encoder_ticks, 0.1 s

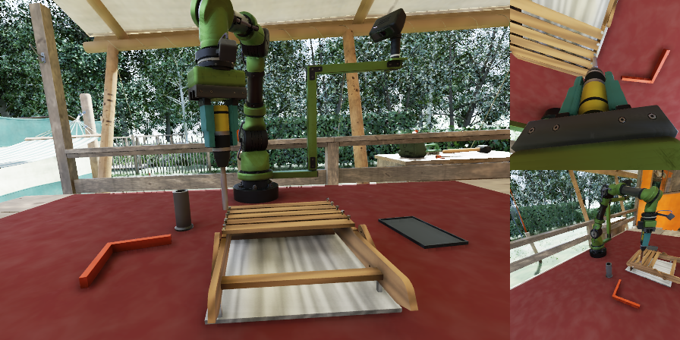R joints -18 19 -30 89 -17 90 107, 420 -42 231, 0 0 -100, 55 -83 0, 34. Camera 864 39 243, -99 -4 -16, -4 100 -5
1844,2263,1704,3055,1855,3068,3260,34

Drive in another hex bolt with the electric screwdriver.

1842,2262,1704,3055,1852,3070,3262,24
